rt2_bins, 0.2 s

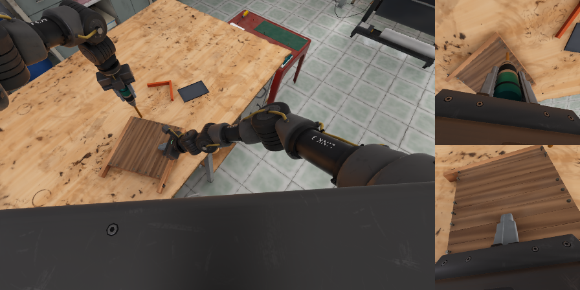R 475 219 47, 24 74 -63, 95 -32 0, 0. L 632 318 208, -1 -1 -100, 34 -94 0, 35. Base. Camera 111 -4 790, 44 -3 -90, -6 -100 0

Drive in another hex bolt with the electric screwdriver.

0 128 128 128 128 128 128 255 130 135 130 128 128 128 209 128 128 128
